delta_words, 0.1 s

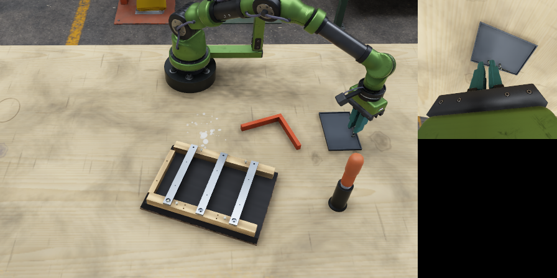R 417 923 824, -2 100 -1, -53 0 85, 12. Camera 983, 0 77 64, 100 0 0

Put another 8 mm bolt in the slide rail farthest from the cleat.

R right 12 down 6 away 7 tipaway 1 ccw 5 tipright 1
